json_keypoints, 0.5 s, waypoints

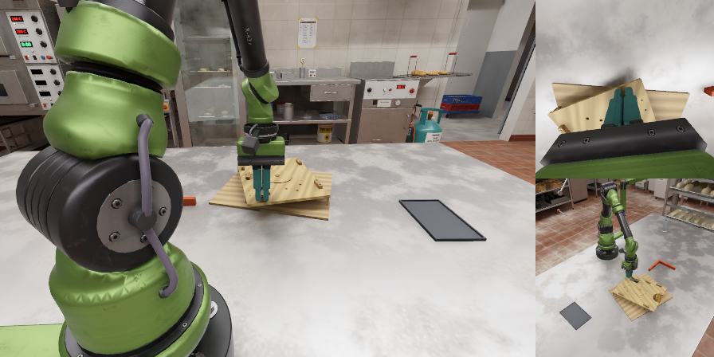R 311 -122 50, -6 1 -100, 3 100 1, 6. Camera -174 -122 314, 90 -2 -43, -3 -100 -1
{"arm": {"points": [317.6, -123.1, 169.4, 310.4, -135.4, 49.5, 311.2, -109.1, 49.7]}}

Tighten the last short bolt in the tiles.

{"arm": {"points": [317.0, -123.2, 168.7, 306.0, -132.7, 48.8, 316.6, -107.9, 48.9]}}
